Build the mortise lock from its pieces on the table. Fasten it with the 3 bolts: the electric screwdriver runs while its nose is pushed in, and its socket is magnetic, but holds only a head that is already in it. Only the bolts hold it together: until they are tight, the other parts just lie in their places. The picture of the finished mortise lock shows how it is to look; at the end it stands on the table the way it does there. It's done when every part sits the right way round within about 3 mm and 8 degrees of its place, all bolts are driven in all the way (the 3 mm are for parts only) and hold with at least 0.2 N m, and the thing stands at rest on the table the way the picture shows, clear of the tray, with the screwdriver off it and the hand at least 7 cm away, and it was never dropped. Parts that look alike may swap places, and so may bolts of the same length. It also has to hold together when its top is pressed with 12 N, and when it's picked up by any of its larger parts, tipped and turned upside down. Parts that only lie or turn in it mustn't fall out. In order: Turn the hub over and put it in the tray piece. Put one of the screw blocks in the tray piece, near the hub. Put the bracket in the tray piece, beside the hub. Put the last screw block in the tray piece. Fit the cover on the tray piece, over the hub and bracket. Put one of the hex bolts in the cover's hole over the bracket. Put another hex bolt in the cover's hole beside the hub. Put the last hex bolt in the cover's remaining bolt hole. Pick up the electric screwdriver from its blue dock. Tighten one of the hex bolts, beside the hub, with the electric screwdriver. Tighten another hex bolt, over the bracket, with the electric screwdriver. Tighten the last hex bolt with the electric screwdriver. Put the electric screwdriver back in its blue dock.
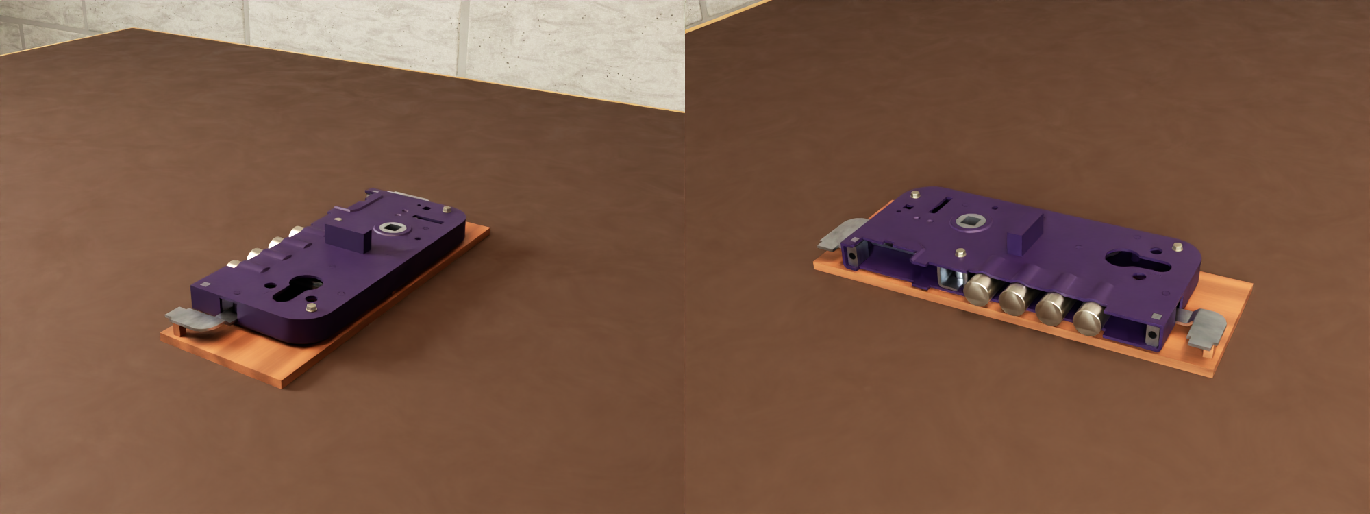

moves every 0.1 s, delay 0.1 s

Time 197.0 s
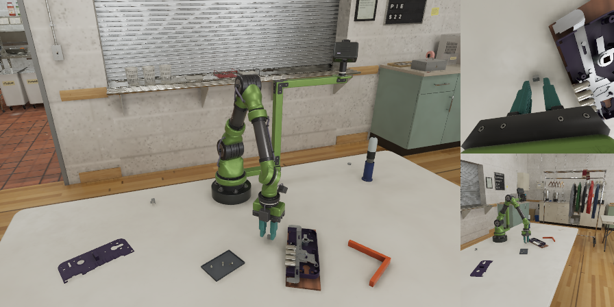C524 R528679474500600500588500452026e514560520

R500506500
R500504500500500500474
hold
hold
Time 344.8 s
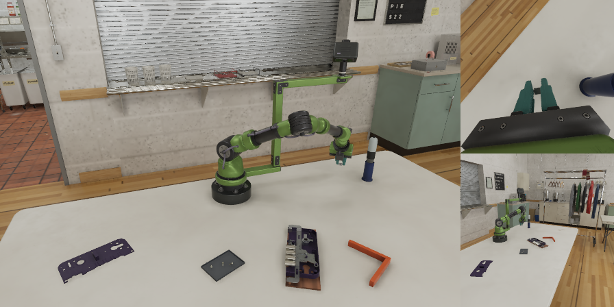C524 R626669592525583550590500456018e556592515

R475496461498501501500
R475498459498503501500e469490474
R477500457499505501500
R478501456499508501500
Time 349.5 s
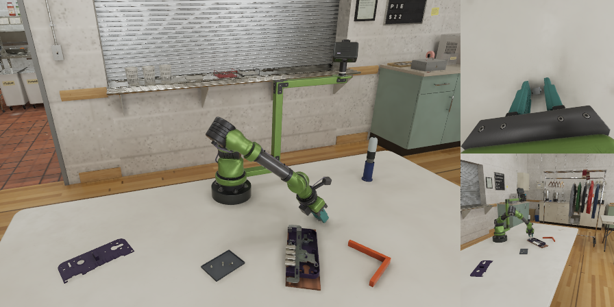C524 R582681503549582529551499414031e491587487

hold
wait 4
Re511487508
hold
hold
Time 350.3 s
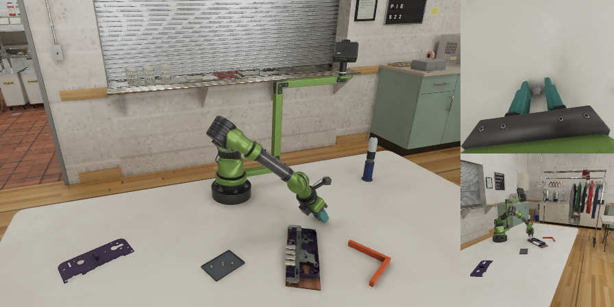C524 R582681504549582529551499414031e494584489

hold
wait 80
R498501503
R498499502
R497495501
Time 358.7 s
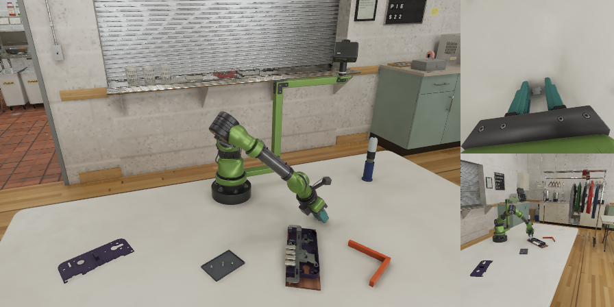C524 R582681504549582529551500414032e494584489

R497490499499499500500
R497488498497497500496
R498489499493494500500
R499492500488490500500
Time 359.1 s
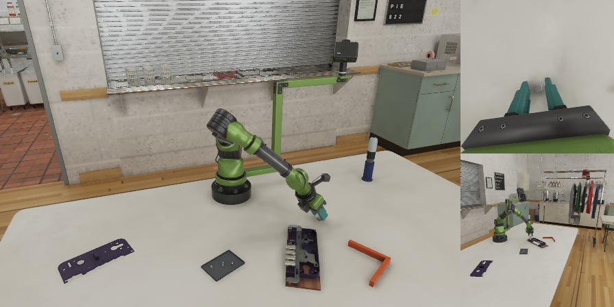C524 R581677503548583528554497416032e492580492

R499497501484485500506
R499500502481482500515
R498501502480481501500
R498501502480480502500e517483518
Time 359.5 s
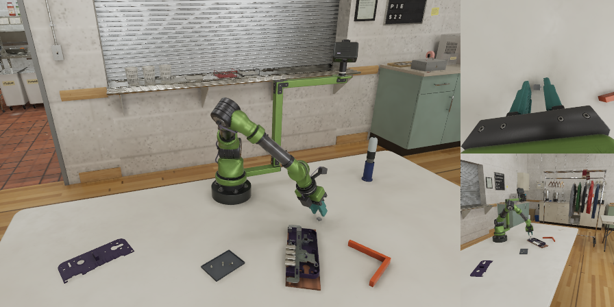C524 R580675504543589517572477434027e498572500

R499501502480479503500
R498501502481479504494
R498501501481479504494
R499501501482479505500
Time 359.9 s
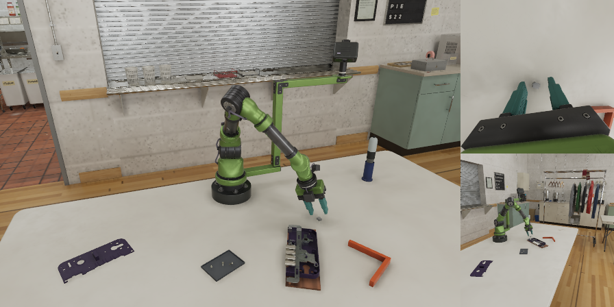C524 R579676505536593502589466469042e507565509

R499500502483479506494
R498500502483479507494
R498501501483479508500
R498501501483479509500e515495516
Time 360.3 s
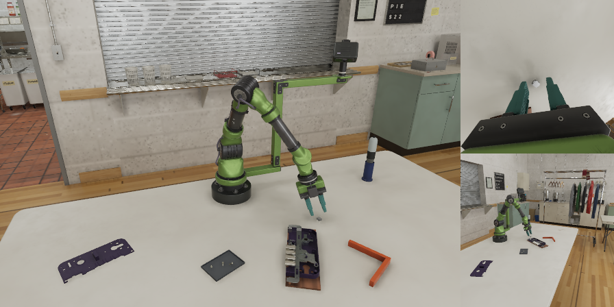C524 R579676506529595487596471508030e515561519

R498500502484479510500
R498501502485480510500
R498502501487483509497
R498503501490486508500
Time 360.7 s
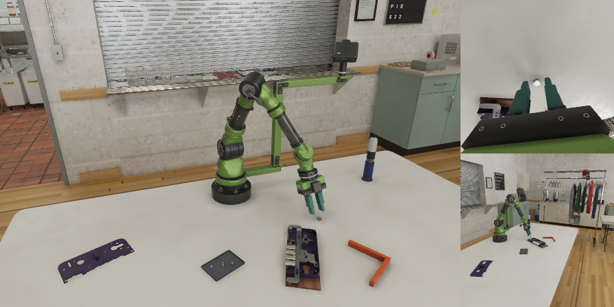C524 R578677506522594473590491542031e520560523

R499503501494491505500
R500503500497496503507
R500502500
hold
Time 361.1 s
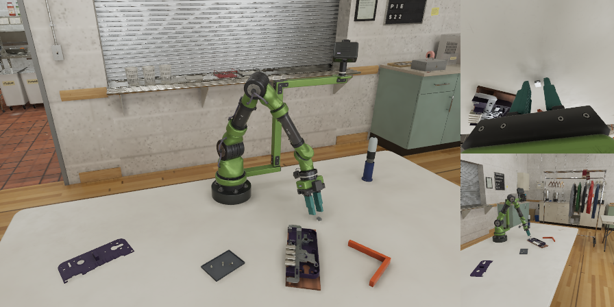C524 R578678506519593467586501552028e522560524

hold
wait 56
R500502499
R501505497500501499500
R502507496
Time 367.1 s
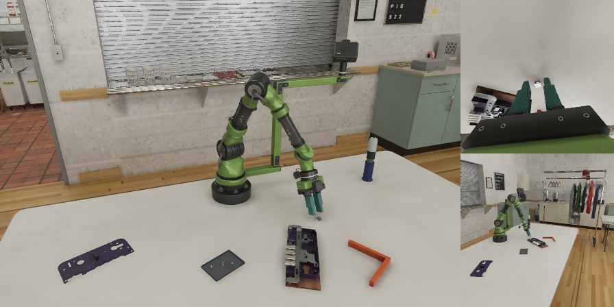C524 R578679506519593467586501552028e523561523

R502507496500501499500
R502506497500501499500
R501504497
R501503498
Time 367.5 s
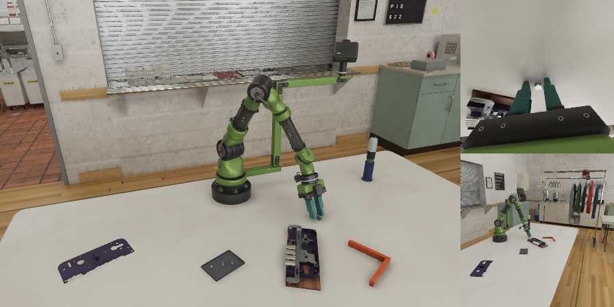C524 R579681504520592467586499550028e525563521

R500502499
hold
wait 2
Re503500503
hold
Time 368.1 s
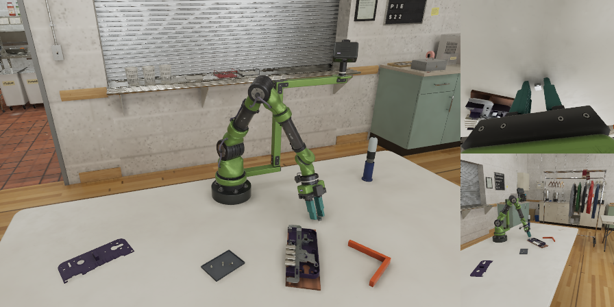C524 R579681504520592467586500550028e525563521

hold
R500501499
R500500499500500499494
hold
hold
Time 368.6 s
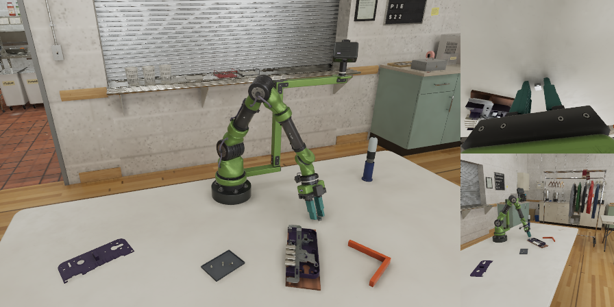C524 R579681504520592467586499550028e525562522

hold
R501500500500500500494
hold
R501500500500500500494
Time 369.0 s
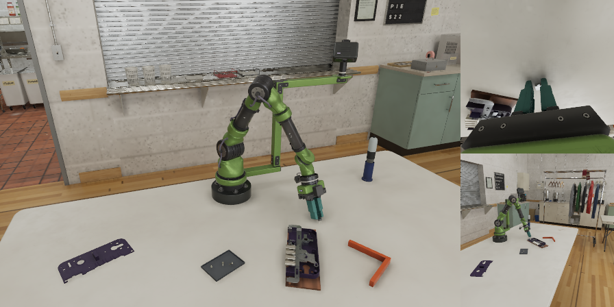C524 R578681504520592467587499550017e526562522

hold
R500500500500500500496
hold
hold
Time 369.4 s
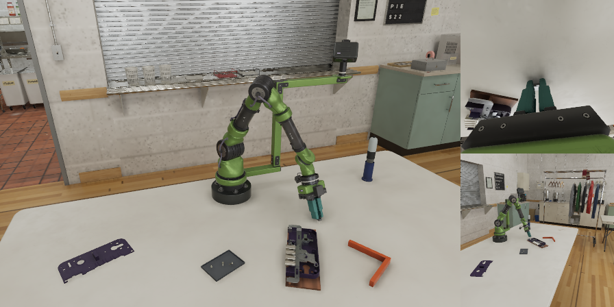C524 R579681504520592467586499550012e526563522

hold
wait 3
Re503498508
hold
hold
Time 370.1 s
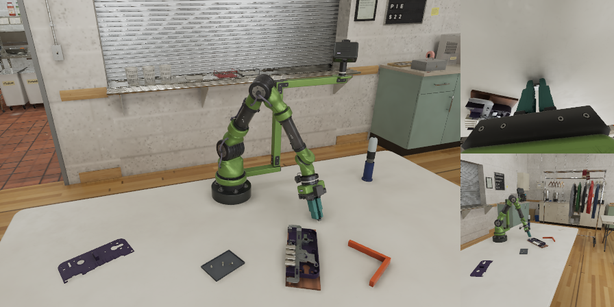C524 R579681504520592467586499550012e526562524

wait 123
R500499500
R500496500
R499494499501498503500
R496493499503496509500
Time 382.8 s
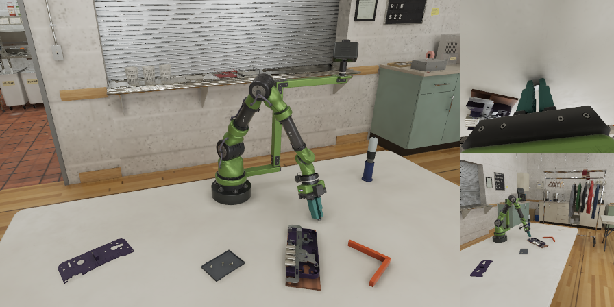C524 R578680504519592467586500551012e525561524

R495494498505495515500
R493497499508492520500
R491499500510490523500
R491500501511489524500
